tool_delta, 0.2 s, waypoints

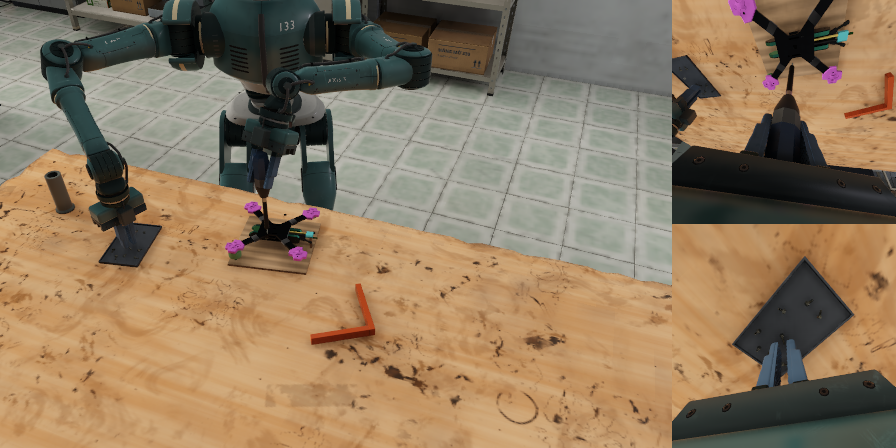R -492 873 1000, 0 100 0, 68 0 73, 10. L -162 693 993, -26 89 -39, 83 0 -55, 34. Base. Camera 905, 0 63 77, 100 0 0

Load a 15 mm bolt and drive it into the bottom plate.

R500499504500500500501 L499500499500500500466 B500500500
